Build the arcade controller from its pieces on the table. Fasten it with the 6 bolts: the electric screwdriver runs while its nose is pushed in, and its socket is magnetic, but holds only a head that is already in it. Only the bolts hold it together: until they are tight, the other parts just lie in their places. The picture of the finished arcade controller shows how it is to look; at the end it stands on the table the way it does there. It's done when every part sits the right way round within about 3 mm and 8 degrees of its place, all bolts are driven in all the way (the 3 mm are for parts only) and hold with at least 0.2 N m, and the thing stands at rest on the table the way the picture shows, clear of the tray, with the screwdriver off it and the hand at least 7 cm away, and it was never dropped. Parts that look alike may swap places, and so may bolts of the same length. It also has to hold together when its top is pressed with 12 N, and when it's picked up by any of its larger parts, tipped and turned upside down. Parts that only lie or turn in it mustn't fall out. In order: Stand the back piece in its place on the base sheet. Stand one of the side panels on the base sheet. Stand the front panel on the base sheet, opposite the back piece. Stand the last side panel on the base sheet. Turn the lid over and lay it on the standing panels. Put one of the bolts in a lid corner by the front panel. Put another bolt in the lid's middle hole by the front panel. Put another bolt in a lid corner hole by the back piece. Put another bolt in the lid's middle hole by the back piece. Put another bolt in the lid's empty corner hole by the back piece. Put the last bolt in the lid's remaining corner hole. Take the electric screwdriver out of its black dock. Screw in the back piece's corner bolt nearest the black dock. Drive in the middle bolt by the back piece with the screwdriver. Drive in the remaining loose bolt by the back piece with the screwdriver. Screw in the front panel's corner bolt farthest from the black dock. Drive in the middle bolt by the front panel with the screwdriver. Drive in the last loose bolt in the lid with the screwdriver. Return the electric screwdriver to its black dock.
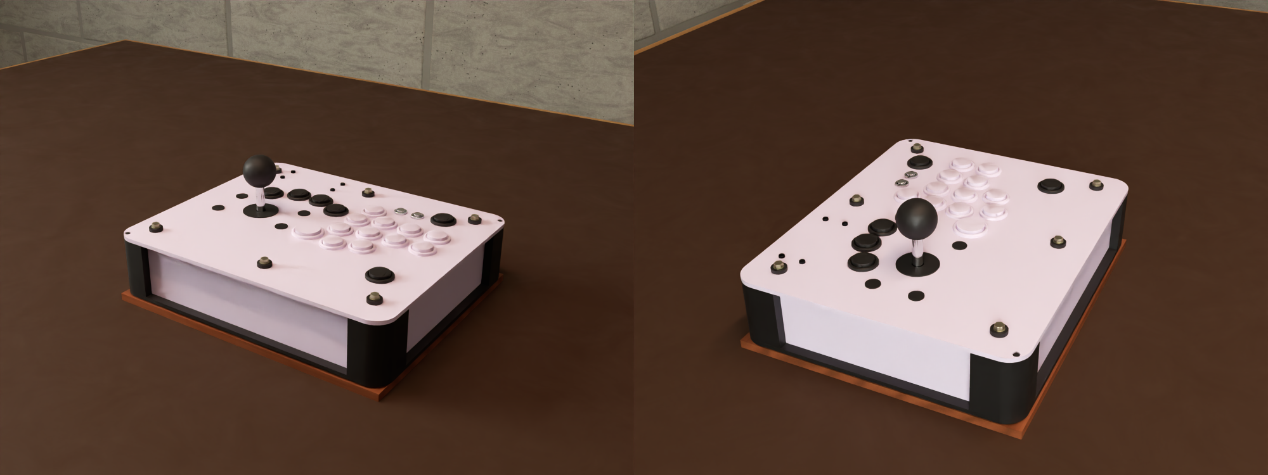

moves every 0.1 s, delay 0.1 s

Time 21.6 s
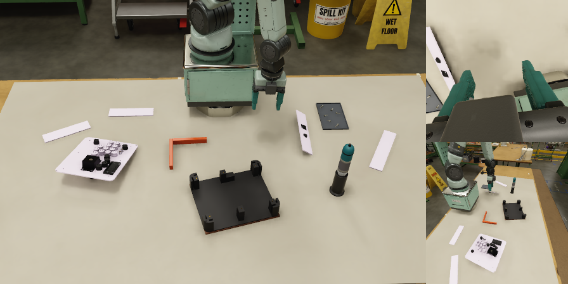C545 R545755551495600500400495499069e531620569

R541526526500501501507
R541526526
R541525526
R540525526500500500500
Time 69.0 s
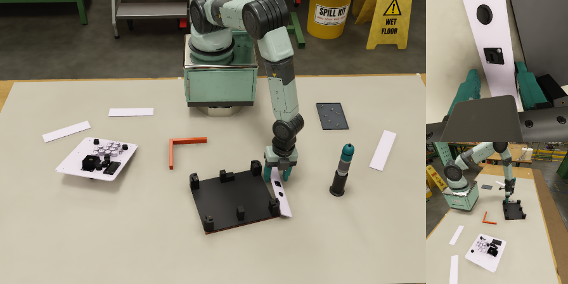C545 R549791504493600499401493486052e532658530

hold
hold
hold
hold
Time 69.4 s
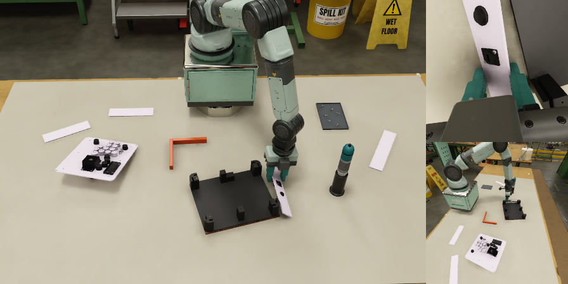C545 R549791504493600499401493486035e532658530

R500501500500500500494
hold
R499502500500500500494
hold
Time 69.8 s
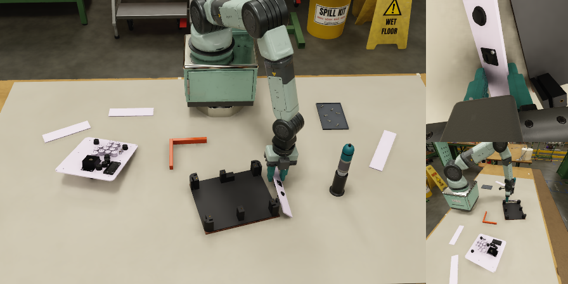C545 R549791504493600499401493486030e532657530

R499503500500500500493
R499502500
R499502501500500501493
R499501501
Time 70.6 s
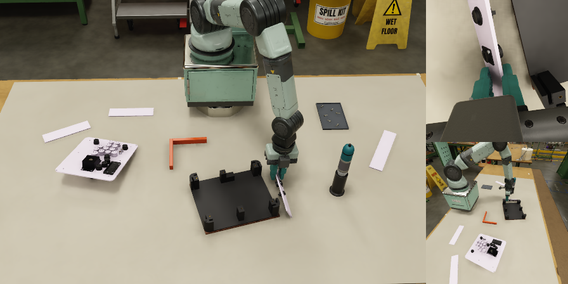C545 R550789504495600499401495487016e530656531

R498501501501500500494
R500500501500500499500
R501500501500500499495
R502499501
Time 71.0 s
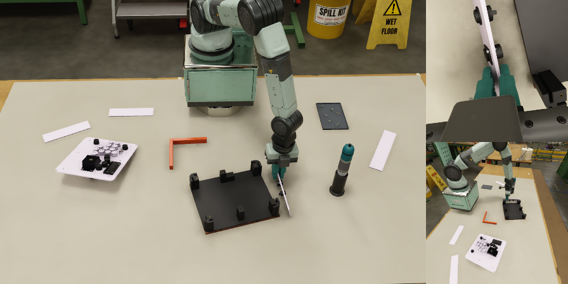C545 R550788505498600499401498486005e528655530

R503500501501500500495
R505499502501500499500
R506498502
R505498501500500499500
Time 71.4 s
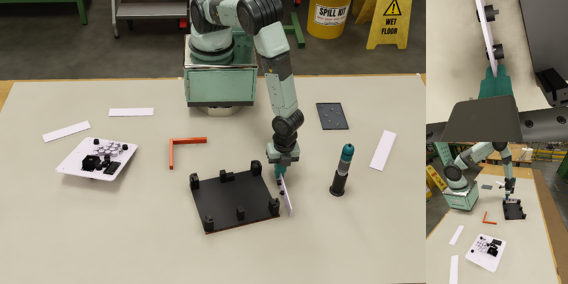C545 R552788505499600500401499486003e528655530

R504498500500500499500
hold
R501499500
hold
hold
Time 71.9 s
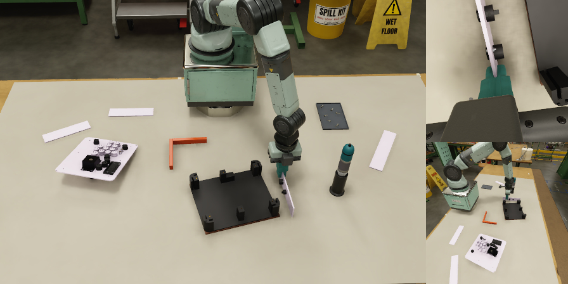C545 R553787505500600500401500486003e528655530

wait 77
R501499502499499503500
R503497503498497508500
R505495505497495513500
R506495507497494518500
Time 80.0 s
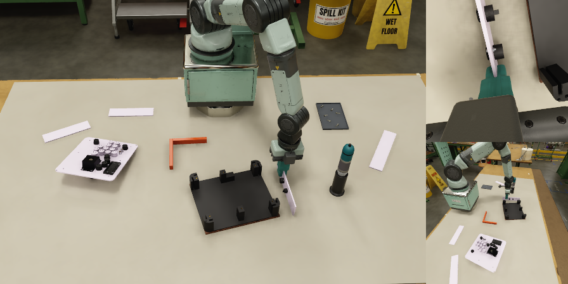C545 R554786507490599498402489483003e536654535

R506497509496495521500
R507499509495496523500e547516527
R507500509495498524500
R506501508494500525500
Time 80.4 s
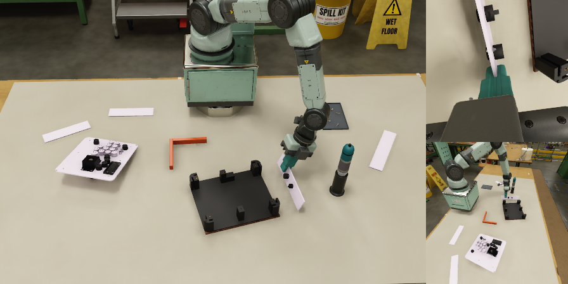C545 R556785510464593492410463479003e551657543

R505503507494500524500
R505504506494500523500
R504504504495500521500
R503504503496500519500
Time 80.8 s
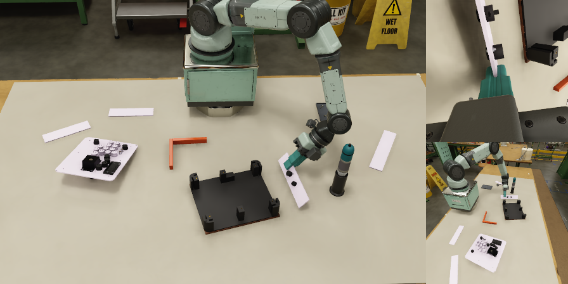C545 R559786512435575485427434483003e566671552

R501504502497500514500
R501502501498499509500
hold
R500501500499500501500
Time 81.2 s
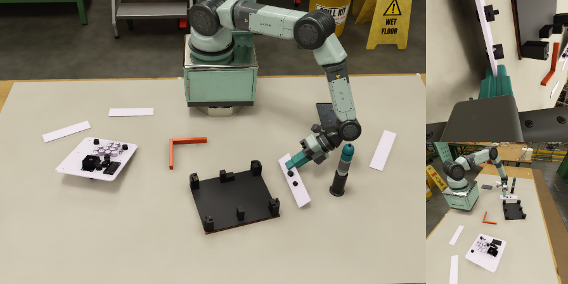C545 R559787513423561482440421485003e572684557

hold
hold
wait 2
R500502500
R500503500
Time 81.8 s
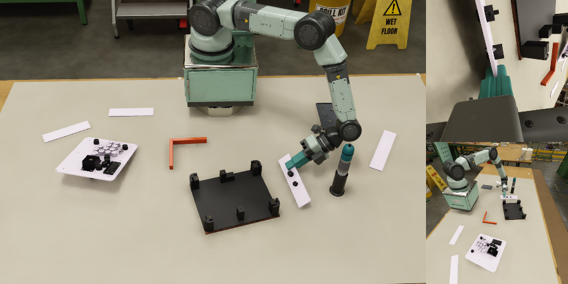C545 R559788513423561482440421486003e573684557

R501503500
R501503500
R500503500
R500503500
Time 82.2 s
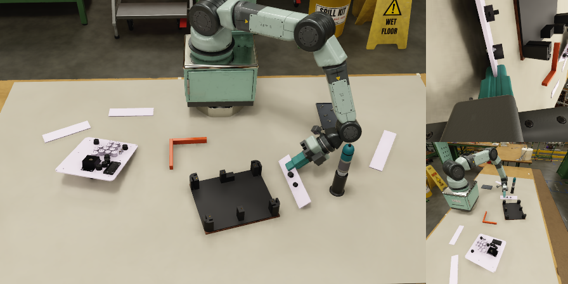C545 R559789513423561482440421486003e573686557

R500500500
hold
hold
hold
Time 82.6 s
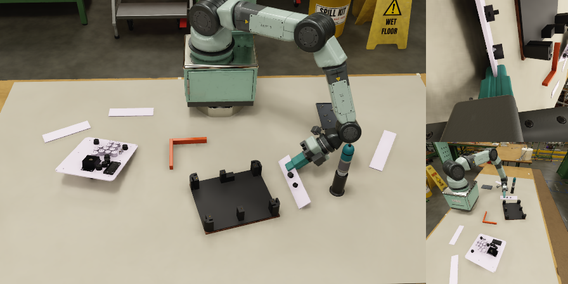C545 R559789513423561482440421486003e573685557

hold
hold
hold
R500500500500500500514
R500500500500500500506
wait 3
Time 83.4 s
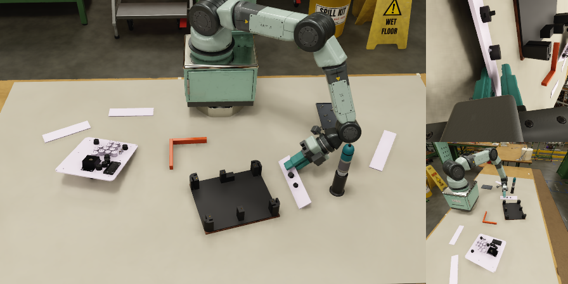C545 R559789513423561482440421486009e573685557

hold
hold
R502499500
R504499501
R507500501
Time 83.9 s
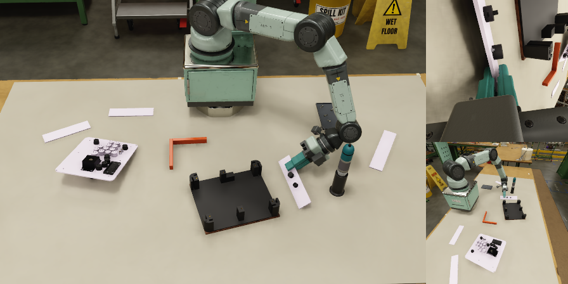C545 R560789513423561482440421486008e573686557

R509501502
R510500502
R510500503
R509500503
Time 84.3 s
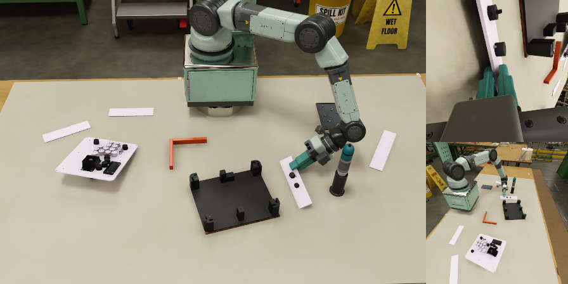C545 R564789514423561482440421486008e574687558

R509500502
R510498502
R510496502
R509491502
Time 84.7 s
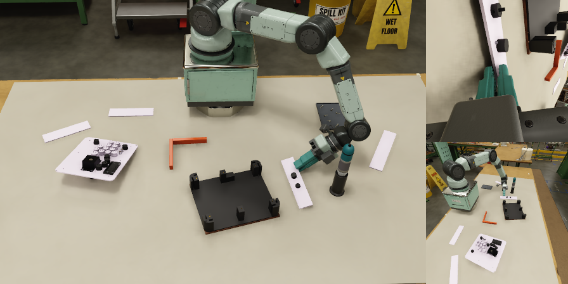C545 R568788515423561482440421486008e574688559

R507487501
R505487501
R502491501
R501495500
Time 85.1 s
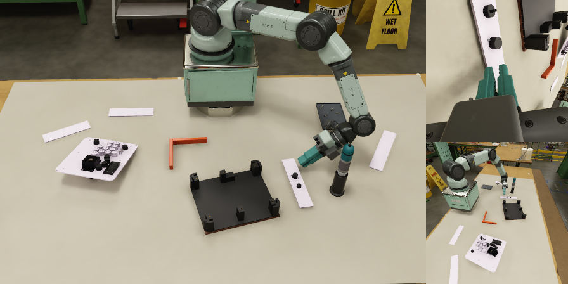C545 R570784516423561482440421486008e574686560

hold
R500500500
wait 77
R500500500500500500505
R499500500501500498500
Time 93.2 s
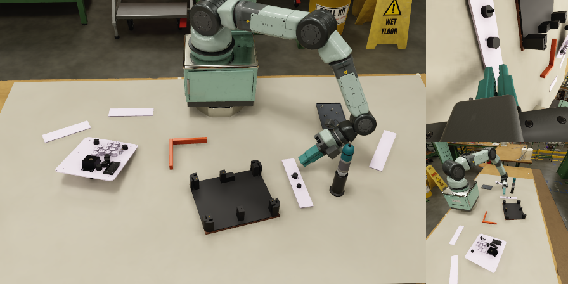C545 R570783516423561482440421486008e574685560

R499499499501500495519
R497498499502500489500
R496497500504501483521
R493496499505502478500
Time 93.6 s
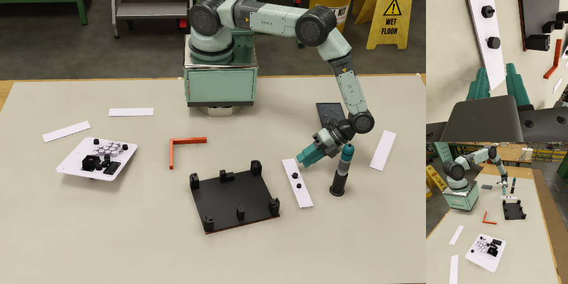C545 R570783515428567483435426485027e573680559

R493496499506502473520
R492496499506501471500
R491495499507501469505
R492497500507501471500
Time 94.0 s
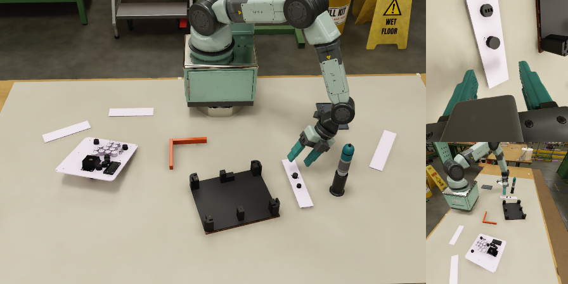C545 R567782515456589490413455482061e560660552

R493500499506502473500
R495504500504502479500
R495506499503501484500
R498508500502500491500
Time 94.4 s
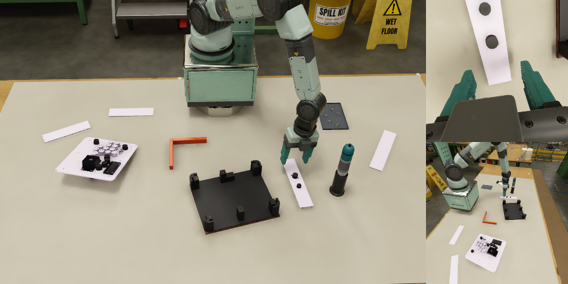C545 R563781515492600498402492481065e541650541

R498508499
R500505500
hold
hold
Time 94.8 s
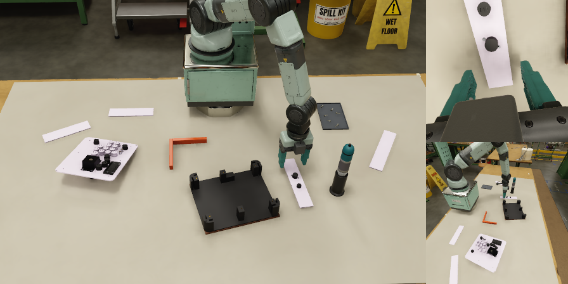C545 R563784515500600500402500481065e536651537

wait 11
R500501500500500500503
R500504500
R500507500500500500494
R500511501
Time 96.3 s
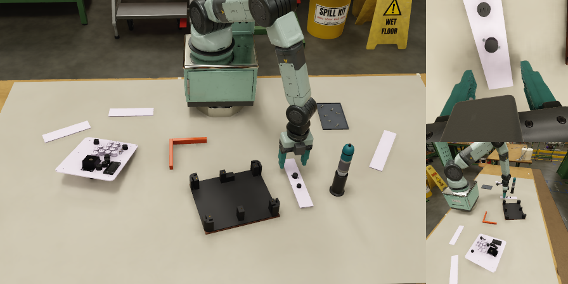C545 R563786515500600500402500481068e537653536

R500514502500500500490
R500513502
R500510501
R500507500
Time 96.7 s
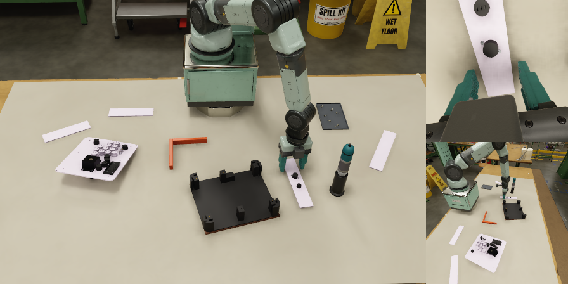C545 R563791515500600500402500481058e539656535

R500504500
R500502500
hold
R500500500500500500478
hold
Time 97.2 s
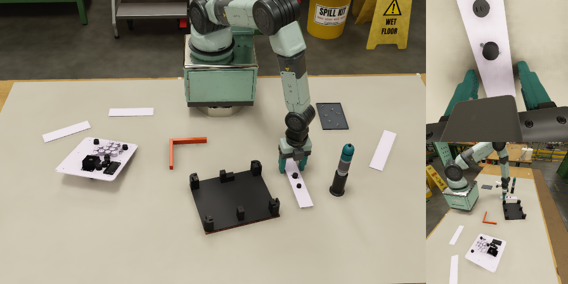C545 R563792515500600500402500481058e540657535

hold
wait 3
R500500500500500500493
hold
hold
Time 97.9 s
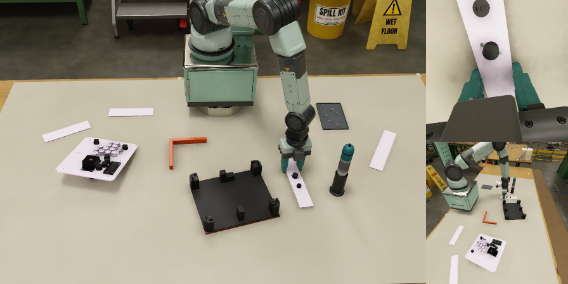C545 R563792515500600500402500481042e539657535

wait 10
R500497500
R499493499
R496485498
R493477496
R487469492
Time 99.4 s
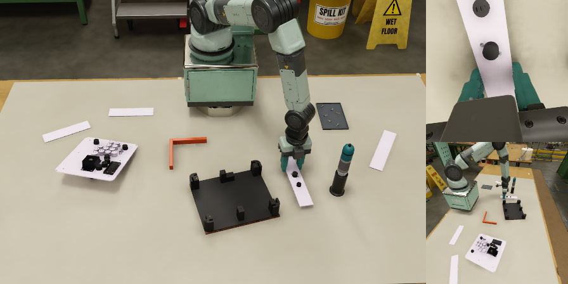C545 R562788515500600500402500481042e536653536

R480465487500499500500
R471465484
R464466482500498500500
R459471480e456480499
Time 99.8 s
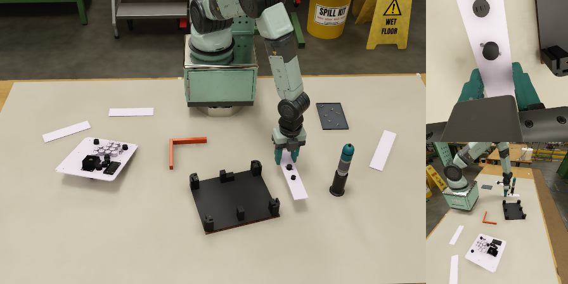C545 R552774510500600500402500480042e523642537

R458476479500498500500
R455482478500498500500
R453487479500498500500
R450494479500498500500
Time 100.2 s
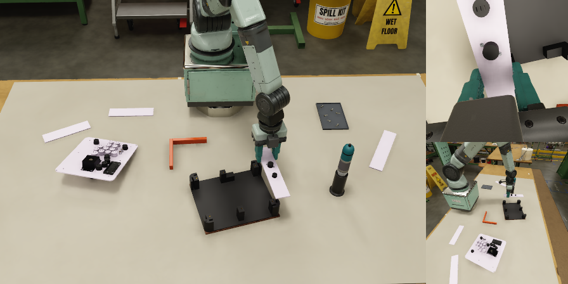C545 R537765502500600500403500478042e509637536

R449499480
R448504481500498500500
R446506483500498501500
R447507485500498501500
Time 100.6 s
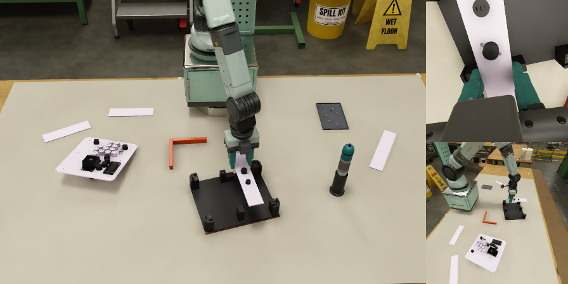C545 R516764494500600500403500475042e494638535

R448507486
R451508488499498500500
R457509490
R468509493500499500500
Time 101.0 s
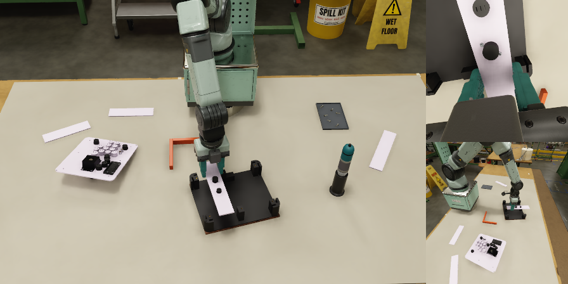C545 R494767488500600500404500472042e480642533

R479509496
R489508498
R496506500
R499503500
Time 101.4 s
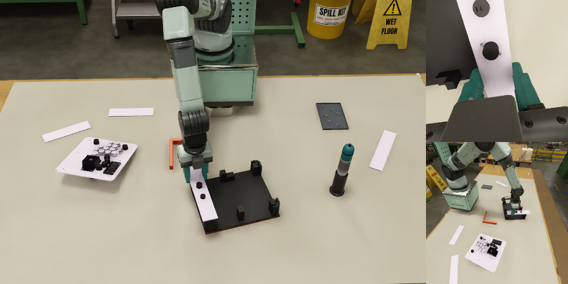C545 R484771486500600500404500472042e474646532

R500501500
hold
hold
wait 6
R500502500
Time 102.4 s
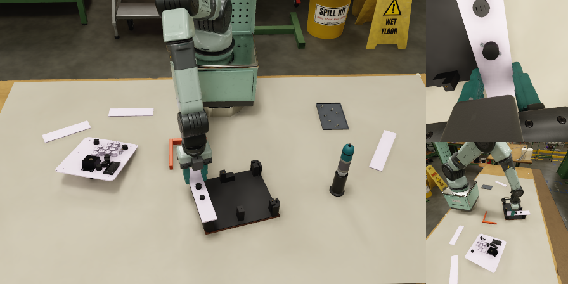C545 R484772486500600500404500472042e474646531

R500505500
R500510500
R500514500
R499515500
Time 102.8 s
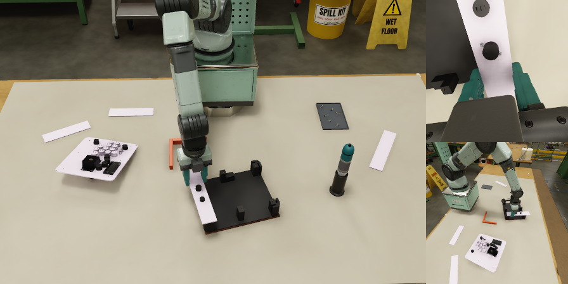C545 R484775486500600500404500472042e474648530

R499512499499500499500e495509495
R499509500
R500505500
hold
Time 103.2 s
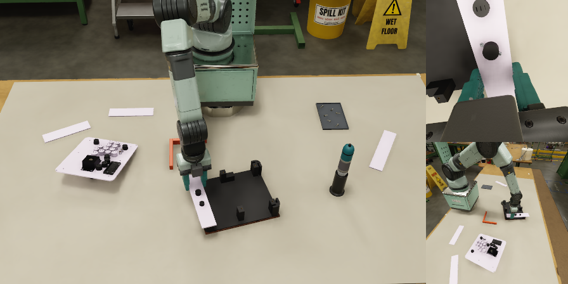C545 R484779486501600499404501472043e473651528

hold
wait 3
R500501500501500500517
hold
hold
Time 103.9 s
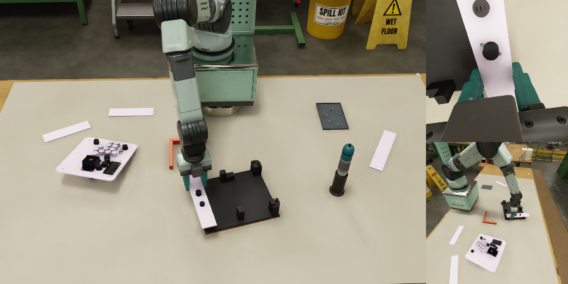C545 R484779486501600499404501472044e473651528

hold
R500500500
R500500500500500499500
R500499501501500496500
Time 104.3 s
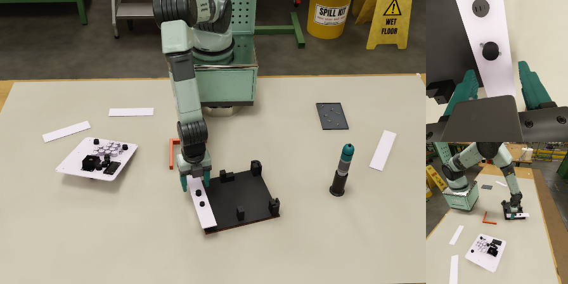C545 R484780486501600500404501472059e473652528

R500499501503500490500
R499498500505500485500
R500498500506500480500
R500497500507500476496
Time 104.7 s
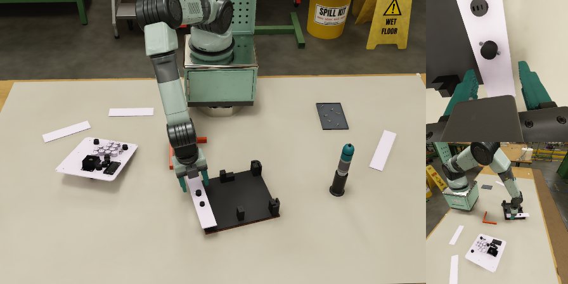C545 R484779486520598506406521472059e456658531

R500498500507500474500
R500499500507500474490
R501500500508500473500
R501499500508500473494
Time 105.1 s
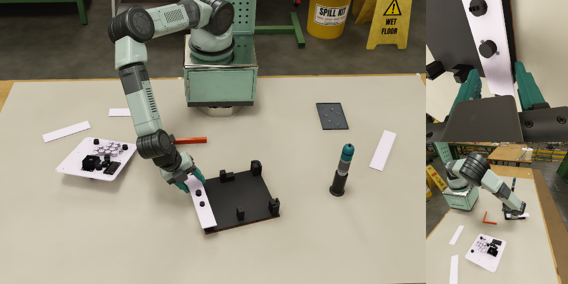C545 R484778486554583516421556477049e437676536

R501499500508500473500
R500500500508500473492
R501500500508500473500
R501500500508500474495
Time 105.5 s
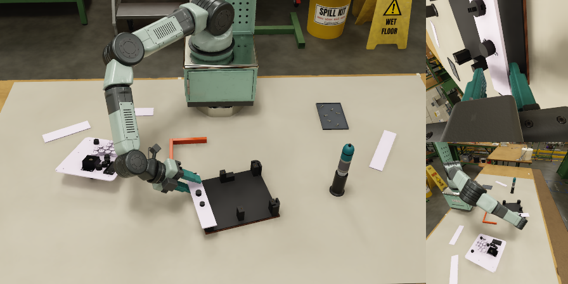C545 R484778486581554524448584484036e431698538

R501501500507500476500
R500501500506500479500
R500501500505500484500
R501500500504499489469
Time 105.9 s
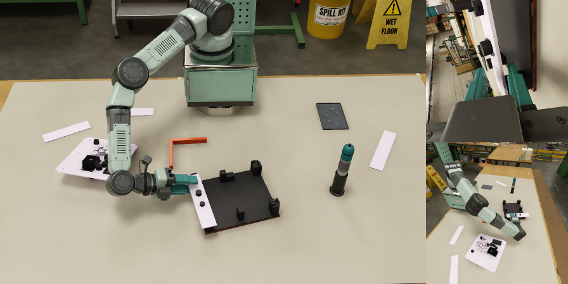C545 R484778486592528527473596492031e434713538

R501500501502499494500
hold
hold
hold
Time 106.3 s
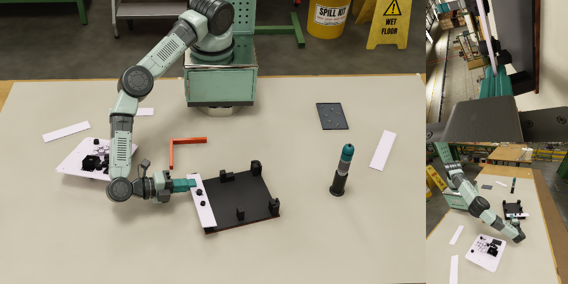C545 R484778486594520528481598494003e437720537

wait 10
R500500500
R500497500
R500492499
R500485499499499501500
R501480498498496504500e497483497
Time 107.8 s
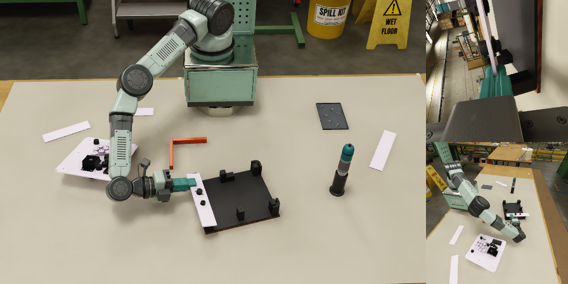C545 R484776486594521528480598494003e437719537

R503476494497491508500
R506476491495485511500
R508477487492480515500
R509482484490477518500
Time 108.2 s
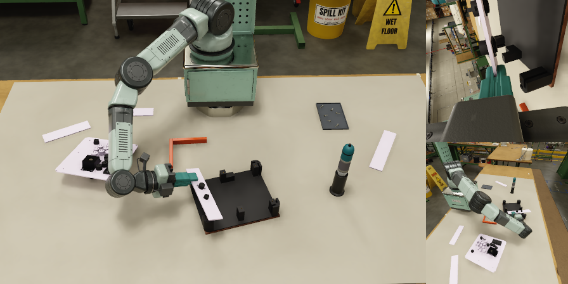C545 R485767484587531538472595487003e439709533

R510487482488474519500
R510492483486474518500
R511495483484474516500
R511498482482474515500
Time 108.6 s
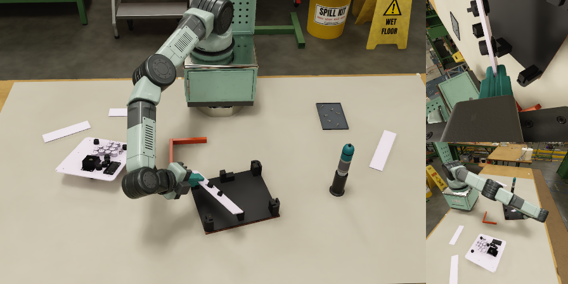C545 R489761477558559556458581459003e457699521

R512501482481473514500
R512503482479473512500
R513504481478473510500
R512504481477474507500
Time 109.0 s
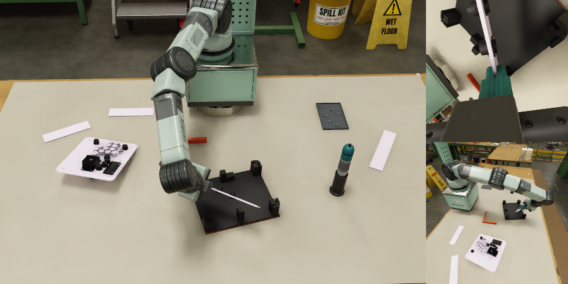C545 R494761470523582553467557425003e471689516

R512504482477475505500e503470504
R513503482477475503500
R514502482477475501500
R513502484480477500500
